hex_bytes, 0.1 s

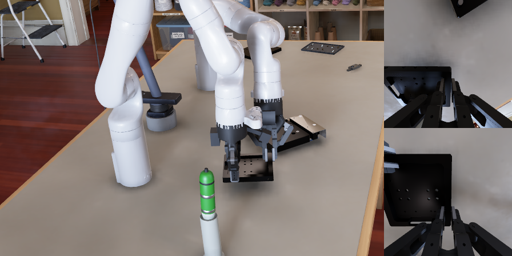R 18 779 1303, -3 100 0, -9 -1 -100, 11. L 118 780 1385, -5 96 -26, 100 3 -8, 12. Camera 851, -5 44 90, 99 12 0

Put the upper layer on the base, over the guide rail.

80E7567D18008078B7FFF84A84F7B782081A8B6FFF
